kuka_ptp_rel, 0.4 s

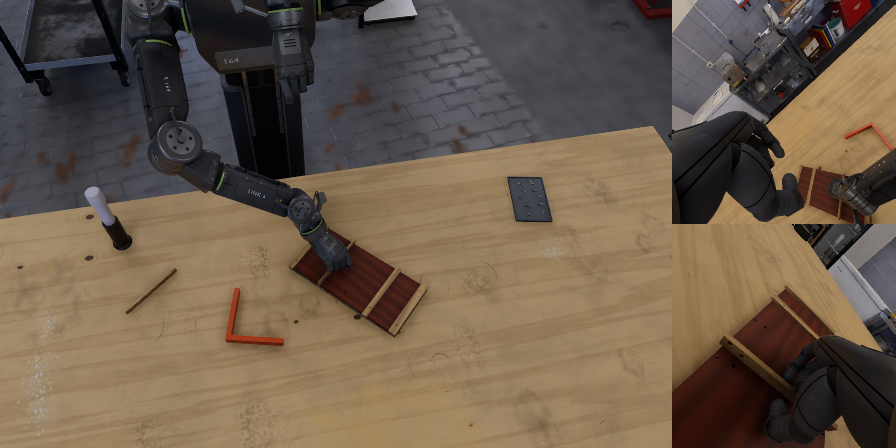R joints 69 3 -117 73 35 -34 65, 496 112 18, 1 0 -100, 73 68 1, 13, tips 14 21 90, 14 56 92, 5 36 62, -8 34 55, -18 33 50. L joints 142 29 -100 118 100 -82 86, 410 39 509, 0 0 -100, -100 0 0, 11, tips 14 -23 90, 14 -56 92, 5 -36 62, -9 -34 55, -18 -33 50. Torso joints 772. Base. Camera 1145 -16 1200, -54 11 -84, 18 98 1

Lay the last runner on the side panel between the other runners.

R: PTP_REL {A1 -0.13, A2 1.22, A3 0.32, A4 1.80, A5 -1.29, A6 -0.68, A7 0.67}
R: GRIP(11.8)
L: GRIP(11.0)
